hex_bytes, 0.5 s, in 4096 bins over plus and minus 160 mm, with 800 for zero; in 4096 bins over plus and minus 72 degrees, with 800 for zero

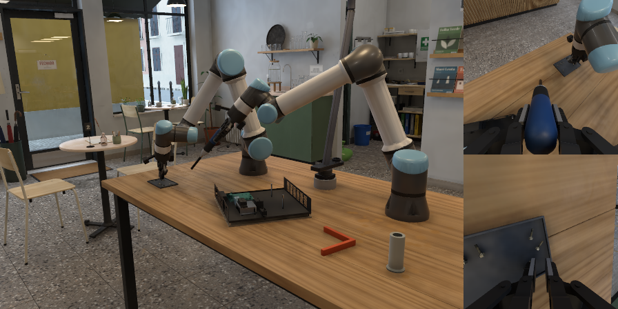R -368 530 1935, -17 91 38, -37 -42 83, 13. L -67 305 1692, -66 75 12, 2 -14 99, 32. Camera 567, -1 22 97, 100 3 0

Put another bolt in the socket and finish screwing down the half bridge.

8387E27D09BC7B69D2D837FF8088417FE807800FFF
